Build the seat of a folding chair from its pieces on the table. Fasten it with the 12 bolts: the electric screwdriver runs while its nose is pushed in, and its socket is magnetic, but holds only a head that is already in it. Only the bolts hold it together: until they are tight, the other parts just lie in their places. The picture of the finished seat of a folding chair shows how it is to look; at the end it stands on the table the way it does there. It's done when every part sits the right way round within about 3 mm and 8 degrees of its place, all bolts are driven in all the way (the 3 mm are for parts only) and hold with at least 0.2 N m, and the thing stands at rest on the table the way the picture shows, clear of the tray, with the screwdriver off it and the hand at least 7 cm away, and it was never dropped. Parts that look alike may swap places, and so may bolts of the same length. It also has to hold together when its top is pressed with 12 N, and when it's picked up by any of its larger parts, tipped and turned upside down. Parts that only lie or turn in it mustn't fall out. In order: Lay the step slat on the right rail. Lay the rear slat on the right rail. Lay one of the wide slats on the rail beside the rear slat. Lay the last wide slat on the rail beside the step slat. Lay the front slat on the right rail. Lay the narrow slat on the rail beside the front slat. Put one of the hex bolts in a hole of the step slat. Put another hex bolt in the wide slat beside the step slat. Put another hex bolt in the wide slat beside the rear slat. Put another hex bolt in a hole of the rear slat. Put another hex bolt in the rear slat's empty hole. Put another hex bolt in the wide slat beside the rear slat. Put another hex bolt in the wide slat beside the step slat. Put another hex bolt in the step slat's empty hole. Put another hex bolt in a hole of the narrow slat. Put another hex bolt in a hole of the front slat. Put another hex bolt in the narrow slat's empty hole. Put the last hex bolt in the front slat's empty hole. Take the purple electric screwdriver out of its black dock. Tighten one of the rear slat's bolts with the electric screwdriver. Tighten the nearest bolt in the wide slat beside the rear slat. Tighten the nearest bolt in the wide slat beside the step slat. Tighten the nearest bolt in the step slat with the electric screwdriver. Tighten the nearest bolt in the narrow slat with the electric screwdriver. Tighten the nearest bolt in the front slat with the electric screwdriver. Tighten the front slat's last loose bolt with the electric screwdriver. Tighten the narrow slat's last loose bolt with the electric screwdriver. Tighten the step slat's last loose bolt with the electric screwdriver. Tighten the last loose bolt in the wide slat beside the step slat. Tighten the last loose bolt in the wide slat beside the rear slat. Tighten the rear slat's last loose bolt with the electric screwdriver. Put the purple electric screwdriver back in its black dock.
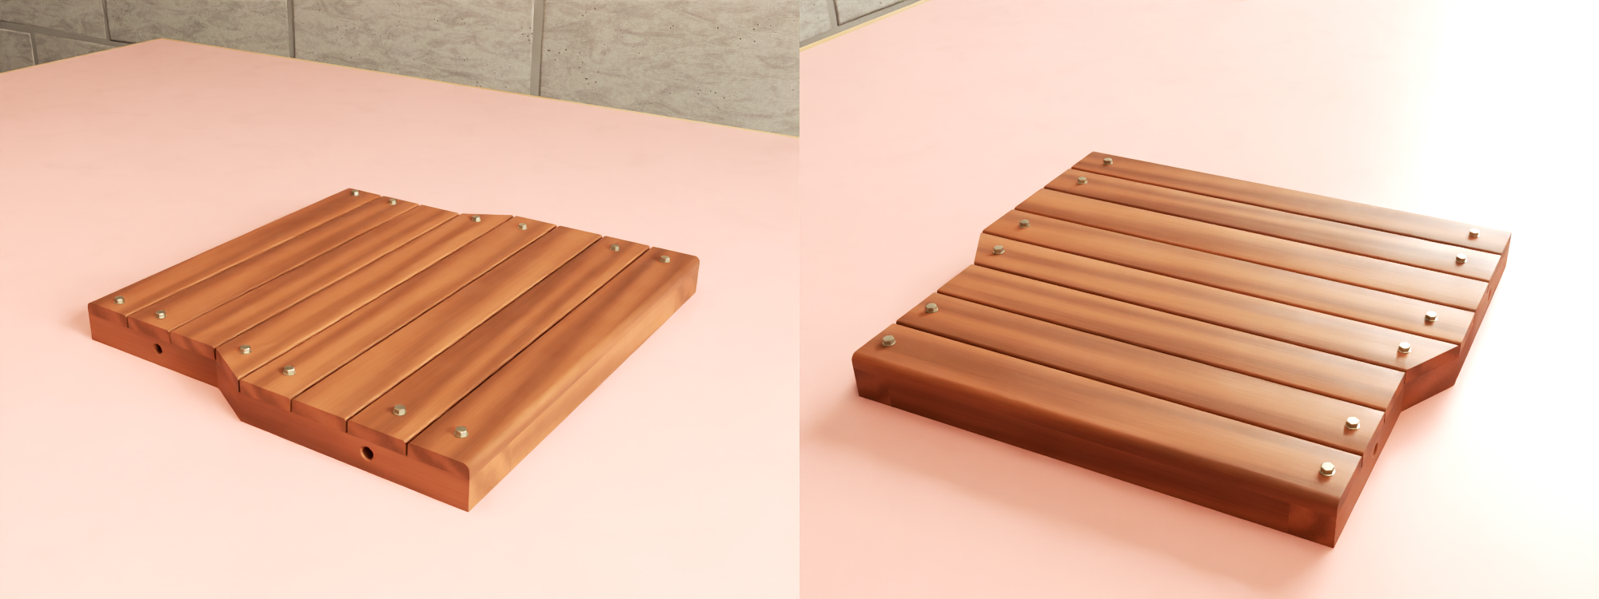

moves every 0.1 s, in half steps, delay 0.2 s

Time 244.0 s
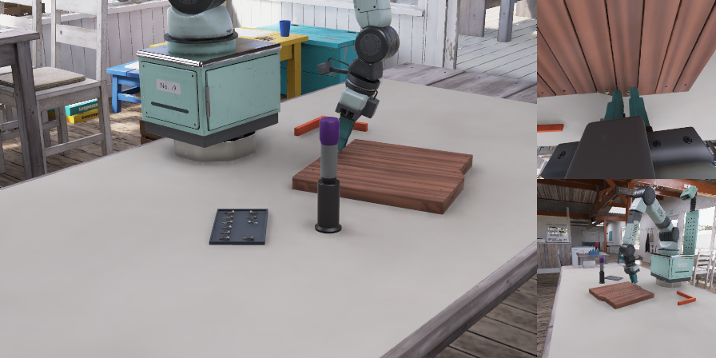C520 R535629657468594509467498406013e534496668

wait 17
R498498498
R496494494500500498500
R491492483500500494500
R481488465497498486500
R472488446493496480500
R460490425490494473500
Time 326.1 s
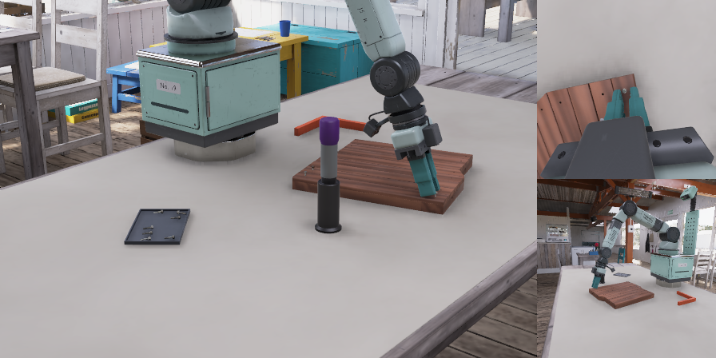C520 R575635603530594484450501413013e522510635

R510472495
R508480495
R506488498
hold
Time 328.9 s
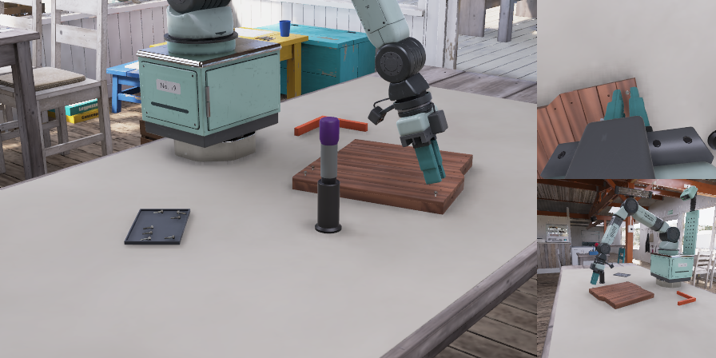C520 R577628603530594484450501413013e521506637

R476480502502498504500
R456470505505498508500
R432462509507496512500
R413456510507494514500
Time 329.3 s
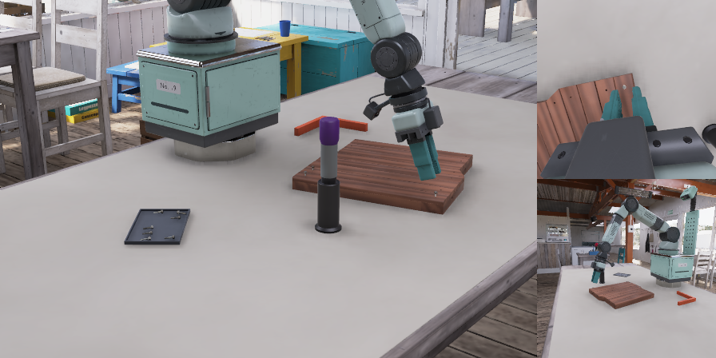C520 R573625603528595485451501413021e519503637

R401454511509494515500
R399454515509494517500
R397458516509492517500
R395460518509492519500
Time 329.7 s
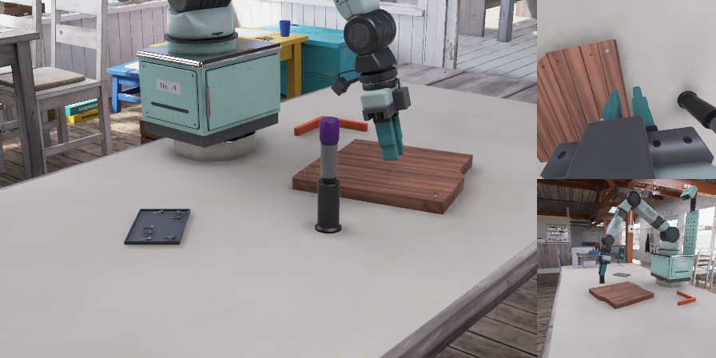C520 R557617605521597491454501411021e508492637

R395466518510492521500
R395468516512492523500
R391472514512490525500
R395476516512490527500
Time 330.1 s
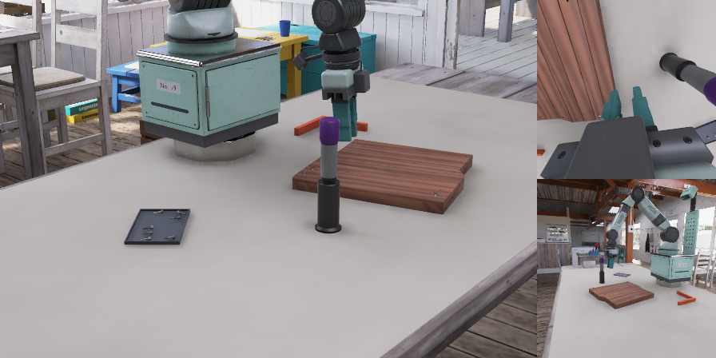C520 R535609608508600497458501409021e496483639

R391482514512490529500
R390486508510488531500
R394492502510488533500
R399496495511488535500
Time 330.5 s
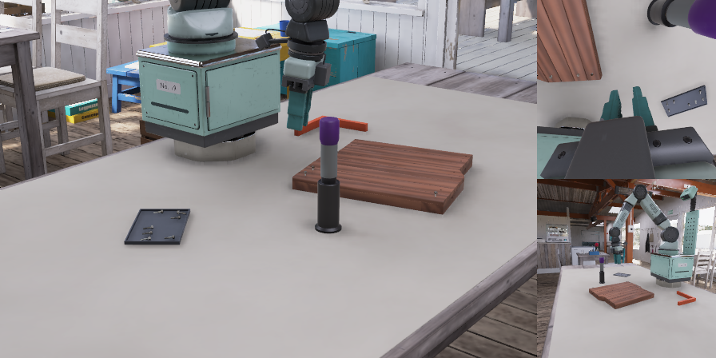C520 R509603611486599506466501406021e490477642

R401502487511488535500
R406504479509486535500
R409510467509486537500
R415518458507488536500
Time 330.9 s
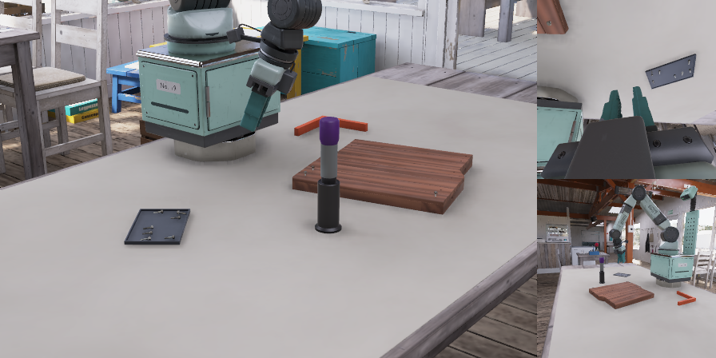C520 R488603610461592511474501403021e490479641

R418530450504488534500
R424542441504488534500
R427548437504488530500
R429552437502488526500
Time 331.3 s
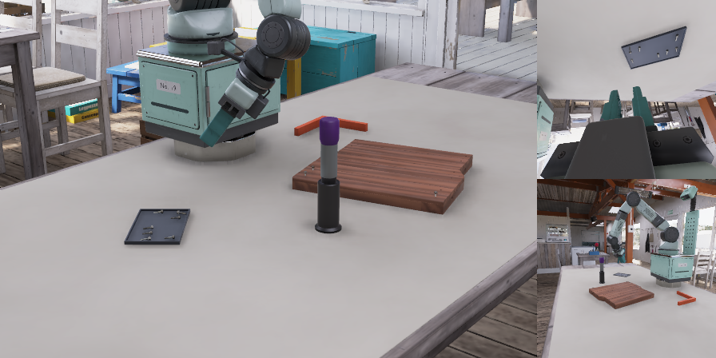C520 R472606602441580511482500402021e494488633

R429554435502490526500
R435554435502492524500
R444556442499492518500
R453560455499492516500
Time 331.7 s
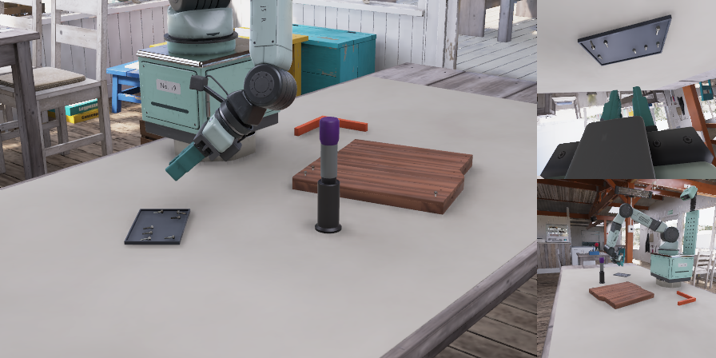C520 R455618587424564508490501400021e499506621

R470558470499494510500
R485554485
R495544492500498502500
R500528496
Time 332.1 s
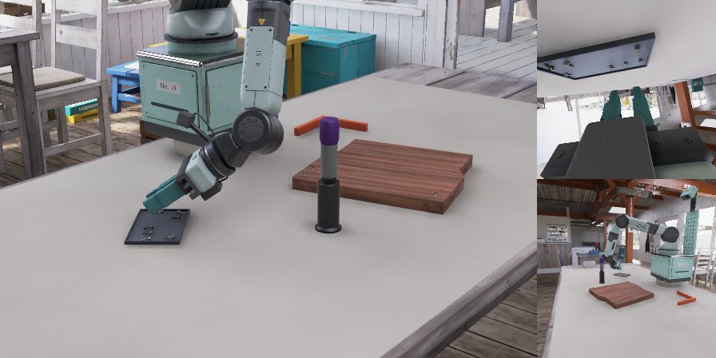C520 R446630578418557505494500400021e500523614

R502516498
hold
hold
hold
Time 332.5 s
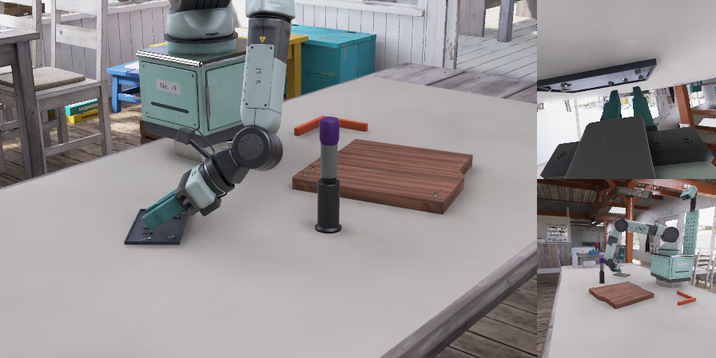C520 R446636578417556505495500400021e500530613

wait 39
R500500500500500500492
R498504500
R496506498
R494508498500498500500
R496508498
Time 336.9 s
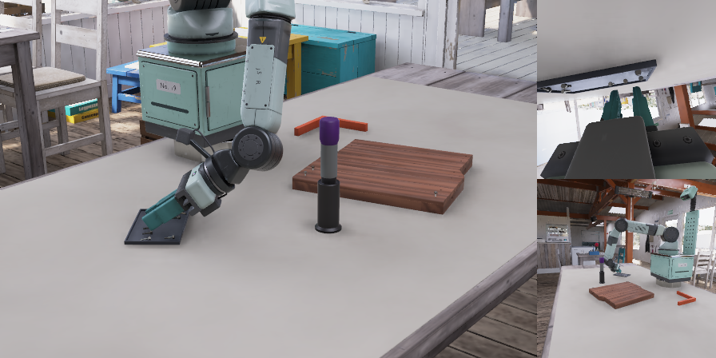C520 R446636578417556504495500400014e500531613

R496510498500496500500
R498510498
R498508500
hold
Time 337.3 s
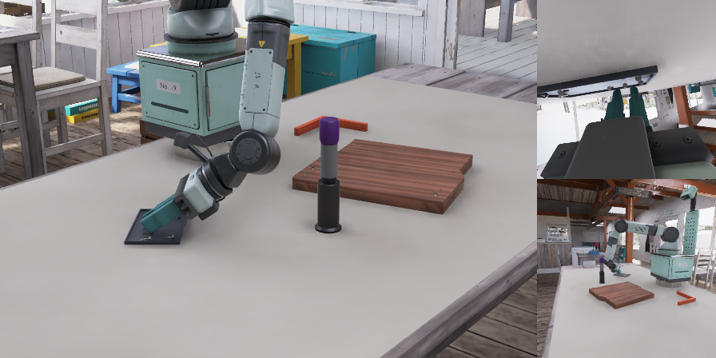C520 R445638577417556503496500400013e500532612

R500502500
R500504498
hold
R498502500
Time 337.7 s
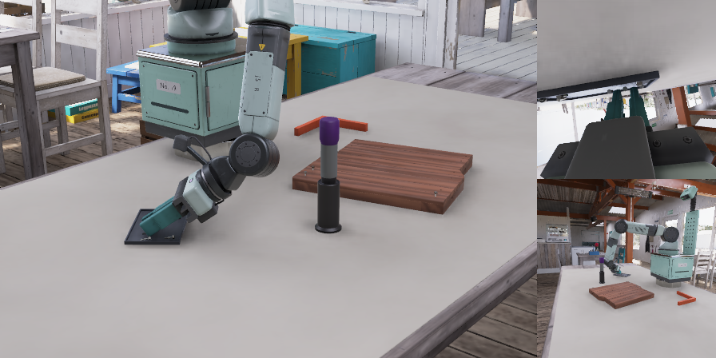C520 R444639577417556503497500400013e500533612

R500502500
R500504500
R500500500
hold
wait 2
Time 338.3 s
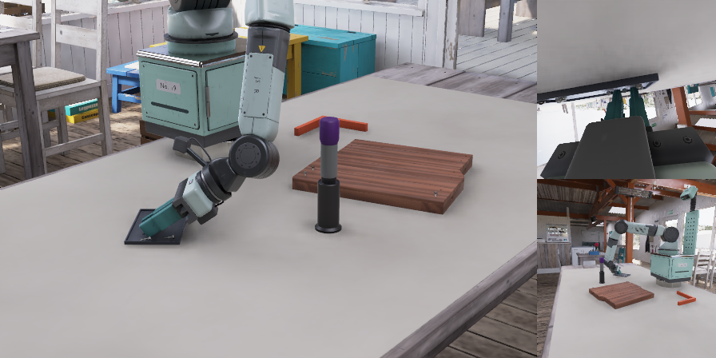C520 R444639577417556503497500400013e500534612

hold
hold
R500500500500500500487
hold
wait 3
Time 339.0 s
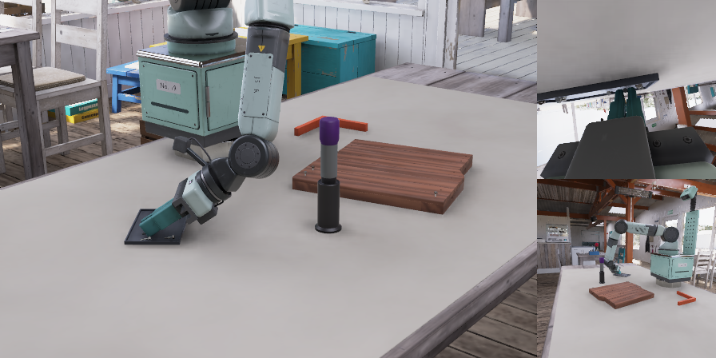C520 R444639577417556503497500400006e500534612

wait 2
R500494500
R500488500
R500480500
R500474498
R500474498
